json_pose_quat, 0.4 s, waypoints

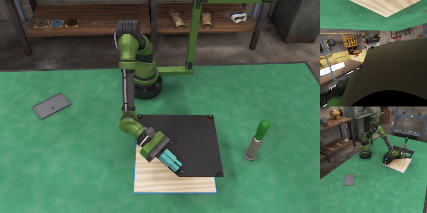R 539 85 150, 63 70 -32, -74 67 0, 6. Camera 1041 -29 1005, -67 7 -74, 8 100 3
{"arm": {"position": [0.539, 0.085, 0.150], "rotation": [0.532, -0.332, 0.742, 0.236], "gripper": 0.006}}

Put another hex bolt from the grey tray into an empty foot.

{"arm": {"position": [0.537, 0.083, 0.149], "rotation": [0.527, -0.333, 0.745, 0.237], "gripper": 0.000}}
